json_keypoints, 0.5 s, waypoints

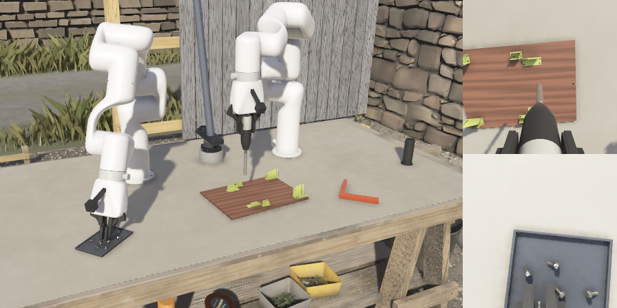R 490 -535 43, 25 -24 -94, -69 -72 0, 8. L 429 -60 282, 0 0 -100, 0 -100 0, 34. Camera 1772 -748 765, -84 40 -36, 43 91 1
{"right": {"points": [460.2, -506.7, 155.1, 500.0, -525.3, 42.5, 480.6, -545.5, 42.5]}, "left": {"points": [428.9, -59.9, 401.8, 428.7, -87.5, 281.9, 428.8, -33.2, 281.7]}}

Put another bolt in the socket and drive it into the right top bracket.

{"right": {"points": [462.0, -508.6, 143.3, 502.1, -526.8, 30.7, 482.1, -547.8, 30.7]}, "left": {"points": [428.8, -59.9, 402.8, 428.7, -80.4, 282.8, 428.7, -40.5, 282.7]}}
